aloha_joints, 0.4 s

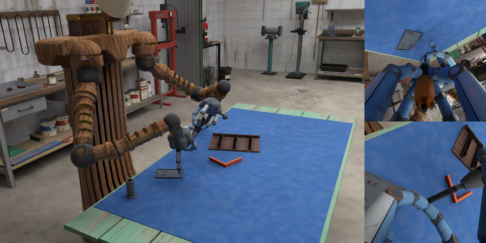R joints 61 52 -91 120 84 -78 45, 525 -46 137, -11 63 -77, 98 18 0, 0, tips 0 -6 163, 128 0 170, 0 7 163, -129 0 170. L joints 62 53 -81 117 101 -80 -124, 545 72 234, -16 -78 -61, 97 -1 -24, 25, tips 0 21 179, 22 0 178, 0 -23 179, -21 0 178. Torso joints 316. Base. Camera 1338 -1448 866, -48 81 -33, 87 50 -3
[1.089, 0.927, -1.416, 2.037, 1.758, -1.391, -2.163, 0.13, 0.000, 0.021, 0.179, 0.022, 0.000, 0.178, 0.000, -0.023, 0.179, -0.021, 0.000, 0.178, 1.062, 0.906, -1.590, 2.088, 1.459, -1.369, 0.785, 0.00, 0.000, -0.006, 0.163, 0.128, 0.000, 0.170, 0.000, 0.007, 0.163, -0.129, 0.000, 0.170, 0.316, 0.000, 0.000, 0.000]

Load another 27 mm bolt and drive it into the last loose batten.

[1.101, 0.937, -1.439, 2.037, 1.767, -1.363, -1.811, 0.05, 0.003, -0.006, 0.162, -0.009, 0.001, 0.158, -0.001, 0.014, 0.154, 0.008, 0.000, 0.159, 1.063, 0.904, -1.593, 2.086, 1.456, -1.367, 0.783, 0.00, 0.000, -0.004, 0.161, 0.128, 0.000, 0.170, 0.000, 0.002, 0.159, -0.130, 0.000, 0.170, 0.319, 0.000, 0.000, 0.000]
